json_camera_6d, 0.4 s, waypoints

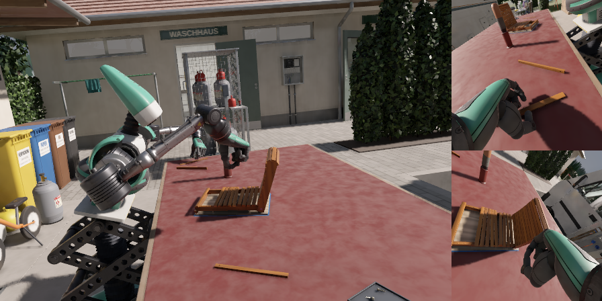R 27 62 1000, 9 97 23, 67 -23 71, 0, tips 17 40 106, 19 49 107, 7 44 66, -10 41 59, -21 40 53. L -196 55 1914, -24 97 2, -52 -15 84, 12, tips 18 -28 106, 17 -67 108, 7 -44 74, -10 -41 66, -21 -39 60. Base. Camera 481, -9 -97 -22
{"right": {"position": [0.027, 0.062, 1.000], "rotation": [-0.741, -0.084, 0.666, 0.665, -0.229, 0.711], "gripper": 0.000, "thumb": [0.017, 0.040, 0.106], "index": [0.019, 0.049, 0.107], "middle": [0.007, 0.044, 0.066], "ring": [-0.010, 0.041, 0.059], "little": [-0.021, 0.040, 0.053]}, "left": {"position": [-0.196, 0.055, 1.914], "rotation": [-0.816, -0.194, -0.545, -0.525, -0.149, 0.838], "gripper": 0.012, "thumb": [0.018, -0.028, 0.106], "index": [0.017, -0.067, 0.108], "middle": [0.007, -0.044, 0.074], "ring": [-0.010, -0.041, 0.066], "little": [-0.021, -0.039, 0.060]}, "base": [0.000, 0.000, 0.000]}

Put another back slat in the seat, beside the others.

{"right": {"position": [0.027, 0.062, 0.999], "rotation": [-0.741, -0.084, 0.666, 0.665, -0.229, 0.711], "gripper": 0.000, "thumb": [0.018, 0.042, 0.105], "index": [0.019, 0.048, 0.106], "middle": [0.007, 0.044, 0.066], "ring": [-0.010, 0.041, 0.059], "little": [-0.021, 0.040, 0.053]}, "left": {"position": [-0.192, 0.076, 1.917], "rotation": [-0.819, -0.184, -0.543, -0.525, -0.142, 0.839], "gripper": 0.012, "thumb": [0.017, -0.028, 0.106], "index": [0.017, -0.066, 0.108], "middle": [0.007, -0.044, 0.073], "ring": [-0.010, -0.041, 0.066], "little": [-0.021, -0.039, 0.059]}, "base": [0.000, 0.000, 0.000]}
